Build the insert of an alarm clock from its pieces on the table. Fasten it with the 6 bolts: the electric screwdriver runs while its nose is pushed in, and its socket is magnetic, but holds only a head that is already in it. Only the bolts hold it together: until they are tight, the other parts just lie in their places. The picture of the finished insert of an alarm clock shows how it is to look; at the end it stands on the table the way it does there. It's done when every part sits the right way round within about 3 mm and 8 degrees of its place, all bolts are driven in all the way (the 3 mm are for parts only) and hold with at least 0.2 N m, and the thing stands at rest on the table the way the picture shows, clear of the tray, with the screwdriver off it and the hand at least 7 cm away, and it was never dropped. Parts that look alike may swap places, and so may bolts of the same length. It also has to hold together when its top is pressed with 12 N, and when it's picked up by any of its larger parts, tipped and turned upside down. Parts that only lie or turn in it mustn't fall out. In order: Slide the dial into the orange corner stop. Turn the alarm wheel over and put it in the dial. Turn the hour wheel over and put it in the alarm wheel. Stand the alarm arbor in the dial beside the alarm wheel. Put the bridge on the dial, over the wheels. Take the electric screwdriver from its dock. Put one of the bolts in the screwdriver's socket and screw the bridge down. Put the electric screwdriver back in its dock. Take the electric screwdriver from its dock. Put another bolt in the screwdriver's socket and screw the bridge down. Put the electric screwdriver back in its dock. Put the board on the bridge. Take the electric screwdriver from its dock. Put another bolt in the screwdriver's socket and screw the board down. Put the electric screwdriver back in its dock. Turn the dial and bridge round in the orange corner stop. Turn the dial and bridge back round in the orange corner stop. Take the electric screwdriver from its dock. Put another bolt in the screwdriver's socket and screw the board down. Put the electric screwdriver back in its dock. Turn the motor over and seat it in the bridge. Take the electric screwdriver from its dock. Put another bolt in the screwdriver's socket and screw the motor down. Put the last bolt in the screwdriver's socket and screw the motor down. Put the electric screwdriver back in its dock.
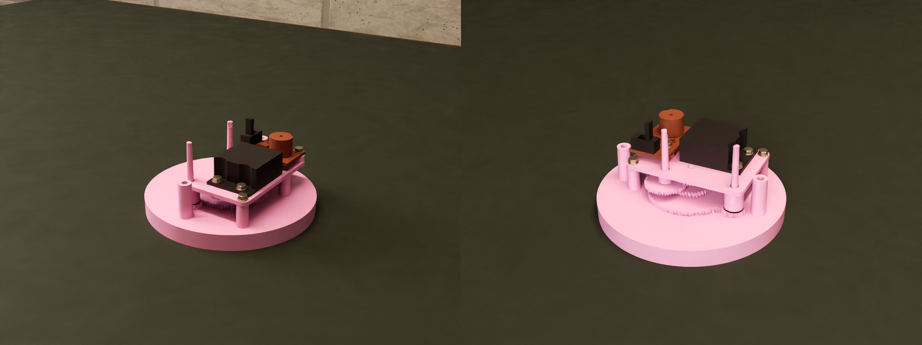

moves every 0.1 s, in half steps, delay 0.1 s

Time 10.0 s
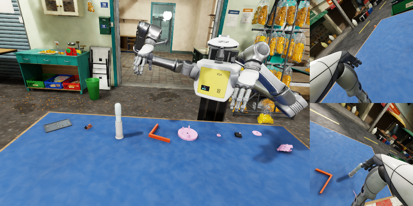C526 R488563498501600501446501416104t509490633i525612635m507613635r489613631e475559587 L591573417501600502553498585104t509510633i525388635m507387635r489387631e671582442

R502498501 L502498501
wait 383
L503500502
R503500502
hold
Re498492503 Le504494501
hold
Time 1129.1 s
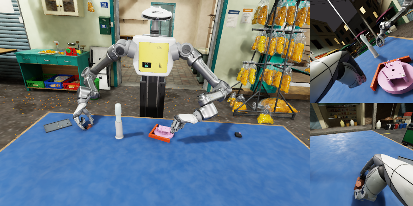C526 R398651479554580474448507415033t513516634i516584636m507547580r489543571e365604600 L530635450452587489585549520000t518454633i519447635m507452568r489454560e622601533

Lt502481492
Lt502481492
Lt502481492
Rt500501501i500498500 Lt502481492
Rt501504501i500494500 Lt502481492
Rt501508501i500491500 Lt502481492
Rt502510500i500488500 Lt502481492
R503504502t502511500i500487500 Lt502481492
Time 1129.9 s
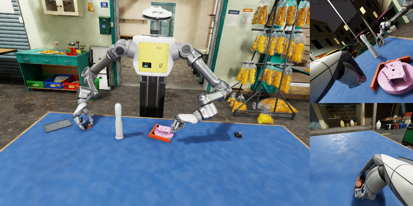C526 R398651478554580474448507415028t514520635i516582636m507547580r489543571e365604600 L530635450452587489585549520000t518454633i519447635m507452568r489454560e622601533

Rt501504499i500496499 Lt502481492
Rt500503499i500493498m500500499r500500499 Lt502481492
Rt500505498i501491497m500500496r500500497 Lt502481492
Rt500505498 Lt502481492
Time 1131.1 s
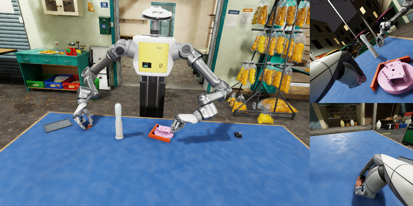C526 R399651478554580474448507415021t514525634i517577636m507547571r489544563e365604600 L530635450452587489585549520000t518454633i519447635m507452568r489454560e622601533

Rt500507498 Lt502481492
Rt500507499r500501499 Lt502481492
Rt500508499 Lt502481492
Rt500508499 Lt502481492
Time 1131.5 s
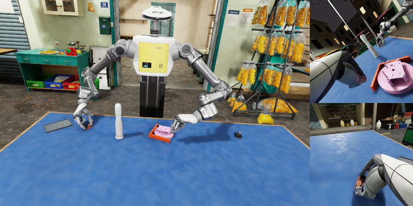C526 R399651478554580474448507415021t514525634i517576636m507548570r489545562e365604600 L530635450452587489585549520000t518454633i519447635m507452568r489454560e622601533

Rt500508499 Lt502481492
Rt500507499 Lt502481492
Rt500507499 Lt502481492
Rt500508498 Lt502481492
Rt500508498 Lt502481492
Rt500508499 Lt502481492
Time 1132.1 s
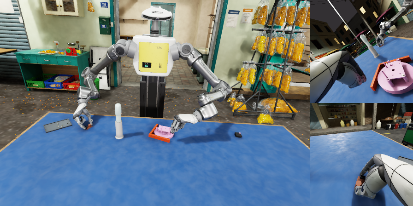C526 R399651478554580474448507415021t514525634i517576636m507548569r489545562e365604600 L530635450452587489585549520000t518454633i519447635m507452568r489454560e622601533

Rt500507499 Lt502481492
Rt500507499 Lt502481492
Rt500508499 Lt502481492
Rt500508499 Lt502481492
Rt500508498 Lt502481492
Rt500507498 Lt502481492
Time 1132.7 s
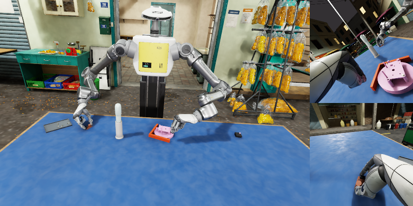C526 R399651478554580474448507415021t514525634i517576636m507548569r489545562e365604600 L530635450452587489585549520000t518454633i519447635m507452568r489454560e622601533

Rt500507498 Lt502481492
Rt500507499 Lt502481492
Rt500508499 Lt502481492
Rt500508499 Lt502481492
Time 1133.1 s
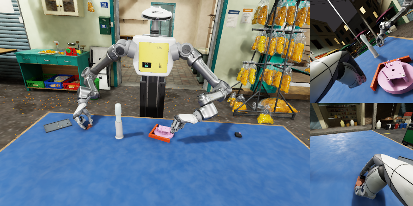C526 R399651478554580474448507415021t514525634i517576636m507548569r489545562e365604600 L530635450452587489585549520000t518454633i519447635m507452568r489454560e622601533

Rt500508499 Lt502481492
Rt500507499 Lt502481492
Rt500507499 Lt502481492
Rt500508498 Lt502481492
Rt500508498 Lt502481492
Rt500508499 Lt502481492
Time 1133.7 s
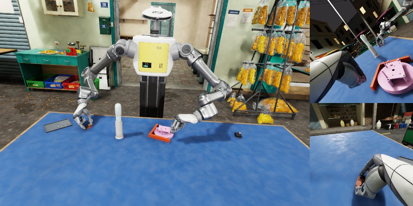C526 R399651478554580474448507415021t514525634i517576636m507548569r489545562e365604600 L530635450452587489585549520000t518454633i519447635m507452568r489454560e622601533

Rt500507499 Lt502481492
Rt500507499 Lt502481492
Rt500508498 Lt502481492
Rt500508499 Lt502481492
Rt500507499 Lt502481492
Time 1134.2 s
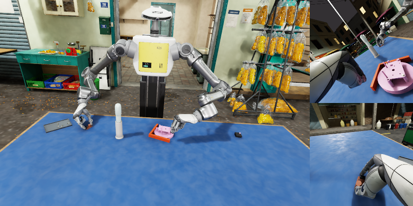C526 R399651478554580474448507415021t514525634i517576636m507548569r489545562e365604600 L530635450452587489585549520000t518454633i519447635m507452568r489454560e622601533

Rt500507499 Lt502481492
Rt500508498 Lt502481492
Rt500508498 Lt502481492
Rt500507498 Lt502481492
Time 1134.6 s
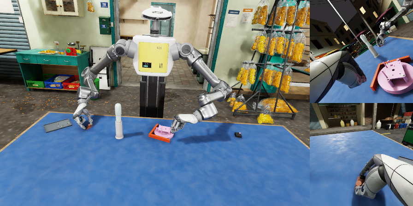C526 R399651478554580474448507415021t514525634i517576636m507548569r489545562e365604600 L530635450452587489585549520000t518454633i519447635m507452568r489454560e622601533

Rt500507499 Lt502481492
Rt500507499 Lt502481492
Rt500508499 Lt502481492
Rt500508499 Lt502481492
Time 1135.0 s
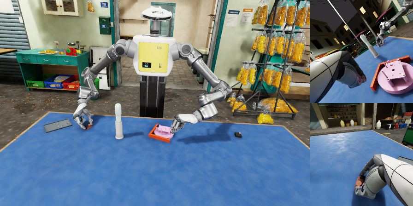C526 R399651478554580474448507415021t514525634i517576636m507548569r489545562e365604600 L530635450452587489585549520000t518454633i519447635m507452568r489454560e622601533

Rt500508499 Lt502481492
Rt500507499 Lt502481492
Rt500507499 Lt502481492
Rt500508498 Lt502481492
Rt500508498 Lt502481492
Rt500508498 Lt502481492
Rt500507499 Lt502481492
